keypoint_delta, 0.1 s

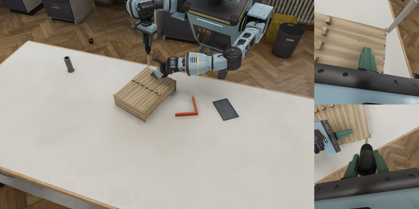R -72 825 1203, -1 100 -1, -80 0 60, 36. L -45 1002 1123, -56 71 43, 61 0 79, 0. Base. Camera 1107, -1 75 66, 100 2 0

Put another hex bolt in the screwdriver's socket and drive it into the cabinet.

R500494499472499522530499479 L500490500500499500500499500 B500500500
